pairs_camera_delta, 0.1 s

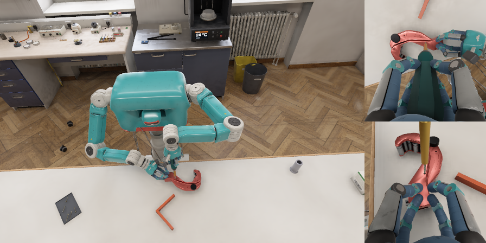R -93 308 1214, 81 51 27, -54 84 5, 15, tips 0 -14 123, 14 0 123, 0 14 123, -14 0 123. L -45 201 1075, 2 67 74, -90 34 -28, 25, tips 0 20 123, 19 0 123, 0 -19 123, -20 0 123. Base. Camera 1930, -4 -67 -74

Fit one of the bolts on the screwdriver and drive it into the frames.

R: position x=+0 y=+0 z=+0 grip=+1 thumb thumb_x=+0 thumb_y=+0 thumb_z=+0 index index_x=+0 index_y=+0 index_z=+0 middle middle_x=+0 middle_y=+0 middle_z=+0 ring ring_x=+0 ring_y=+0 ring_z=+0 | L: position x=-1 y=+1 z=+0 grip=-15 thumb thumb_x=+0 thumb_y=-18 thumb_z=-9 index index_x=-28 index_y=-2 index_z=-18 middle middle_x=+0 middle_y=+27 middle_z=-16 ring ring_x=+28 ring_y=-2 ring_z=-17 | base forward=+0 left=+0 turn_left=+0.0
